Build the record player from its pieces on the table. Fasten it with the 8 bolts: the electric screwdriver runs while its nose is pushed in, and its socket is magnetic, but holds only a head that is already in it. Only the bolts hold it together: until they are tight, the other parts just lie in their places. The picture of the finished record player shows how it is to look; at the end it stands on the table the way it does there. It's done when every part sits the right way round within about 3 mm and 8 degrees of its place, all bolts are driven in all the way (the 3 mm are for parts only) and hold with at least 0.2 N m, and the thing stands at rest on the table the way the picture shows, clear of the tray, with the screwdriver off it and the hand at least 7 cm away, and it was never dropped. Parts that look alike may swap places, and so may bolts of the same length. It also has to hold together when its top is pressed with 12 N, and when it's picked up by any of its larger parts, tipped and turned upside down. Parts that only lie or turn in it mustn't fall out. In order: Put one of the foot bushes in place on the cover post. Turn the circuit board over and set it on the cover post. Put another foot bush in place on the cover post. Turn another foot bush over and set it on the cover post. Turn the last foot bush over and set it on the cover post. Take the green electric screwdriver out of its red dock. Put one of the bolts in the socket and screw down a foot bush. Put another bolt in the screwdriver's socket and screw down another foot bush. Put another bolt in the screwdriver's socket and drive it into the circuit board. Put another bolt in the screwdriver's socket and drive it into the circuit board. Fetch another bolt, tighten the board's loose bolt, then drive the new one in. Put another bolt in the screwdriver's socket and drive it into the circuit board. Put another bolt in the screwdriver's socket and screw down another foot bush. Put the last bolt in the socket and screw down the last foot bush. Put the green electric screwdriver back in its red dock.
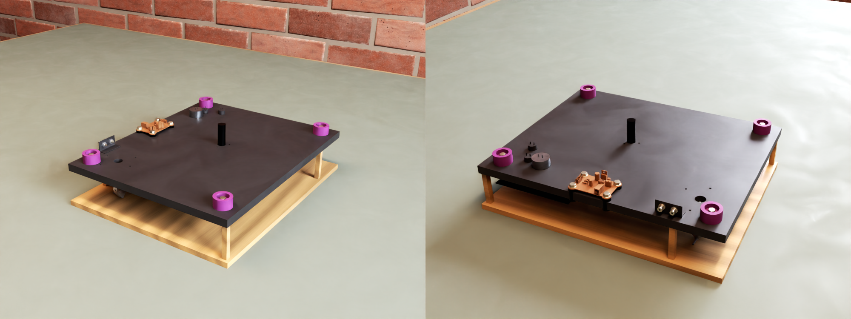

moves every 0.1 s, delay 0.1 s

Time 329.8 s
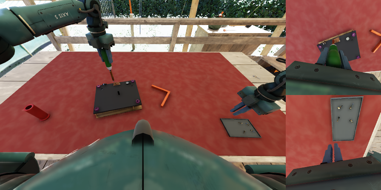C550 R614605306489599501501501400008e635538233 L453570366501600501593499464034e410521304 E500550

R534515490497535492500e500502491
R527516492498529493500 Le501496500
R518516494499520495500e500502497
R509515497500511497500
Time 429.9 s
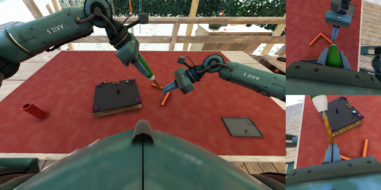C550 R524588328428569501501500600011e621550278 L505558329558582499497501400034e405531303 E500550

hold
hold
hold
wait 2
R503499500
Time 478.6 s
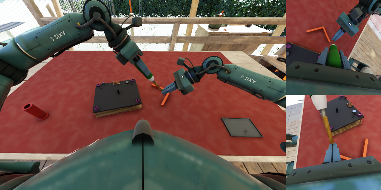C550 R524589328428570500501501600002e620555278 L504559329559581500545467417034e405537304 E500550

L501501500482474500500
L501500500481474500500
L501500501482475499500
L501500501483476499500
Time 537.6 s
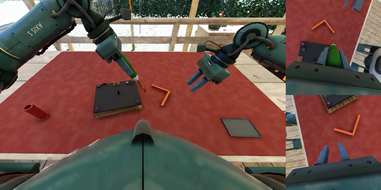C550 R557573322471596500501500600033e626539272 L483556324543591501516493402034e395537297 E500550

R540490494500500478500 L442507486499500517500
R528494495500500484500e500491499 L442507488500500516500
R516497497499500491500 L444509489500500516500
R506499499499500496500 L446512490499500516500e478491473
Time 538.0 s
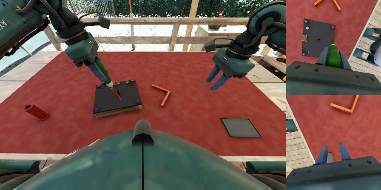C550 R572570320498600500501500600036e626536271 L459559319520598501518497402034e385535288 E500550

R501500500e499499501 L455515491499500514500e480491475
L465514493500500510500
L479513495500500506500
L490514498
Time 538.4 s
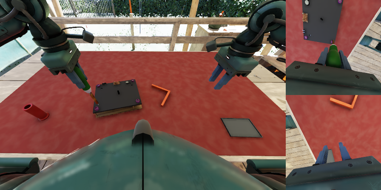C550 R573569320500600499501501600036e626535272 L442565316503600500518500402034e378534279 E500550

L498509500500500501500
hold
hold
L500499500
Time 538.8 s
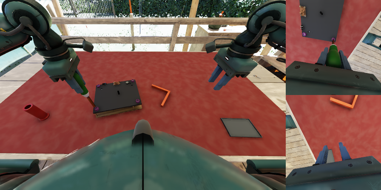C550 R573569320500600499501501600036e626535271 L441568315501600500518500402034e378534278 E500550

hold
hold
hold
hold
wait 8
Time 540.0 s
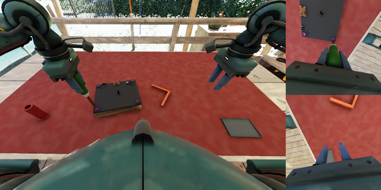C550 R573569320500600499501501600036e626535271 L440568315501600500518500402034e378534278 E500550

hold
hold
hold
hold
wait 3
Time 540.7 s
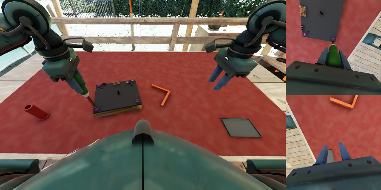C550 R573569320500600499501501600036e626535271 L440568315501600500518500402034e378534278 E500550

hold
hold
hold
hold
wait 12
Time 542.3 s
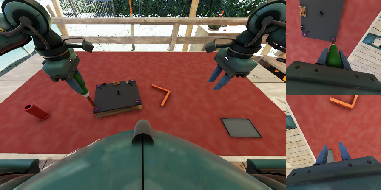C550 R573569320500600499501501600036e626535271 L440568315501600500518500402034e378534278 E500550

hold
hold
hold
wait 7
L500500500
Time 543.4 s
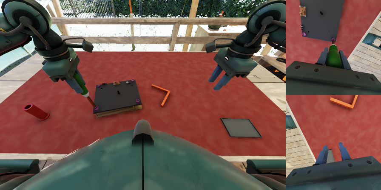C550 R573569320500600499501501600036e626535271 L440568315501600500518500402034e378534278 E500550

L501504500
L502506499
L502504499
hold
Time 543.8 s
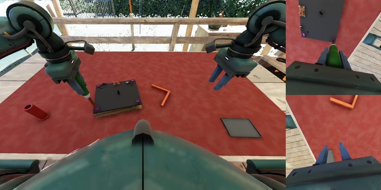C550 R573569320500600499501501600036e626535271 L441570315501600500518500402034e378535278 E500550

hold
hold
hold
hold
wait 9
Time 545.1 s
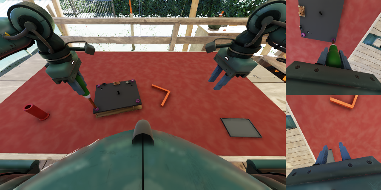C550 R573569320500600499501501600036e626535271 L441570315501600500518500402034e378535278 E500550

hold
hold
hold
hold
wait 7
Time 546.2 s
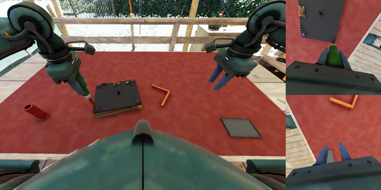C550 R573569320500600499501501600036e626535271 L441570315501600500518500402034e378535278 E500550

hold
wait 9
L499499501499500499500
L498500502
L498502502
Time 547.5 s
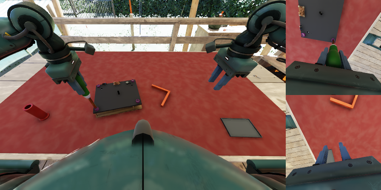C550 R573569320500600499501501600036e626535271 L441570315502600499518499402034e378535278 E500550

L499503500
L500504499
L500499500
hold
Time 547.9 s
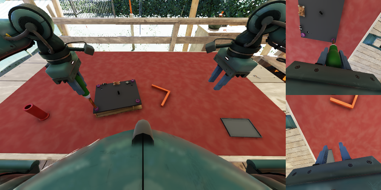C550 R573569320500600499501501600036e626535272 L440571316502600500518499402034e377536278 E500550

hold
hold
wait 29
L500499500499500500500
L501498501
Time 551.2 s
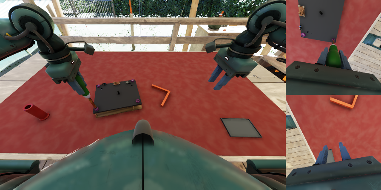C550 R573569320500600499501501600036e626535271 L440571316502600499518499402034e378536278 E500550

hold
L500499500
L500501499
L500503499
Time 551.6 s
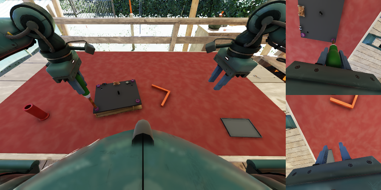C550 R573569320500600499501501600036e626535271 L441570316502600498518498402034e378536278 E500550

L500504500
L500504500
L500504500
L500503500
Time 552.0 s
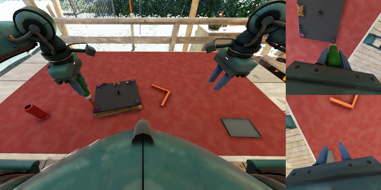C550 R573569320500600499501501600036e626535271 L441572316502600498518498402034e378536278 E500550

L500499500
hold
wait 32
L499500501
L498500502
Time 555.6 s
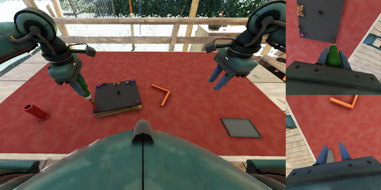C550 R573569320500600499501501600036e626535271 L441572316502600498518498402034e378536278 E500550

L498500501
hold
hold
hold
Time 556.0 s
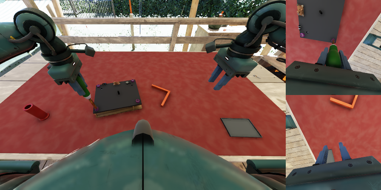C550 R573569320500600499501501600036e626535271 L440573316503600498518498402034e377536278 E500550

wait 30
L500501500
L500504500
L500506500
L500507500
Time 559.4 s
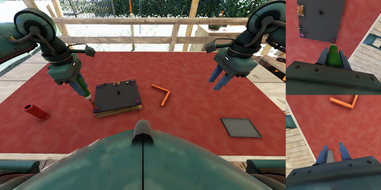C550 R573569320500600499501501600036e626535272 L440573316502600498518498402034e377537278 E500550

hold
hold
hold
L499505501
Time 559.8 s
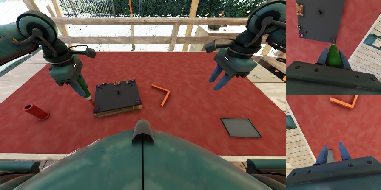C550 R573569320500600499501501600036e626535272 L440574316502600498518498402034e377537278 E500550

hold
hold
L500505500
hold
